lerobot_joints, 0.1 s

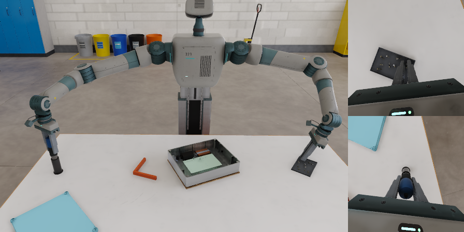R joints 49 72 -50 62 -100 85 16, 518 -752 142, 0 0 -100, -50 -87 0, 37. L joints 48 81 -83 86 108 -58 -106, 409 581 23, -5 -32 -95, -99 17 0, 10. Torso joints 770. Base. Camera 1604 -110 896, -89 -2 -46, -2 100 -1
{"right_j1.pos": 48.9, "right_j2.pos": 72.3, "right_j3.pos": -50.4, "right_j4.pos": 62.1, "right_j5.pos": -100.4, "right_j6.pos": 84.6, "right_j7.pos": 15.9, "right_grip.pos": 29, "left_j1.pos": 47.9, "left_j2.pos": 81.3, "left_j3.pos": -83.0, "left_j4.pos": 86.0, "left_j5.pos": 108.0, "left_j6.pos": -58.4, "left_j7.pos": -106.5, "left_grip.pos": 8, "t1.pos": 770.3, "forward.pos": 0.0, "left.pos": 0.0, "turn_left.pos": 0.0}

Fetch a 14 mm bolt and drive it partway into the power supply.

{"right_j1.pos": 48.8, "right_j2.pos": 72.3, "right_j3.pos": -50.3, "right_j4.pos": 62.0, "right_j5.pos": -100.2, "right_j6.pos": 84.5, "right_j7.pos": 15.8, "right_grip.pos": 0, "left_j1.pos": 47.7, "left_j2.pos": 81.2, "left_j3.pos": -83.1, "left_j4.pos": 85.8, "left_j5.pos": 108.1, "left_j6.pos": -58.1, "left_j7.pos": -106.6, "left_grip.pos": 8, "t1.pos": 770.3, "forward.pos": 0.0, "left.pos": 0.0, "turn_left.pos": 0.0}
